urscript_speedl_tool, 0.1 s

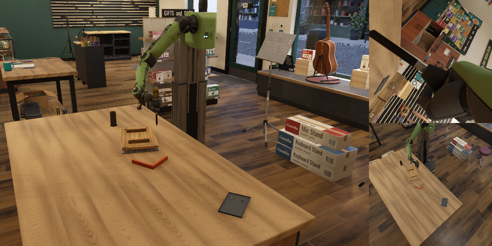R -158 530 1702, 4 5 -100, 100 3 4, 0, tips 35 65 102, 20 39 66, 5 38 66, -10 36 60. Base. Camera 750, 0 34 94, 100 -1 0

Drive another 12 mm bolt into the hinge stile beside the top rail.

speedl(in_tool([0.000, 0.000, 0.000, 0.00, 0.00, 0.00]), a=5)
rq_move(255)
set_thumb([0.000, 0.000, 0.000])
set_index([0.000, 0.000, 0.000])
set_middle([0.000, 0.000, 0.000])
set_ring([0.000, 0.000, 0.000])
set_base([-0.181, 0.000, 0.00])
